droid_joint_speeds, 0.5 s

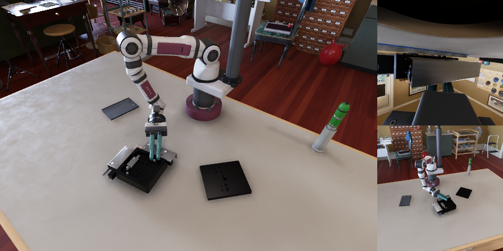R joints 28 70 131 78 109 -54, 378 49 57, 76 63 -14, -64 77 0, 11. Camera 693 424 652, -59 -43 -68, -60 80 1

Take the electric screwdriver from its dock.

[0.00, -0.09, 0.08, 0.00, -0.01, 0.02, 0.86]
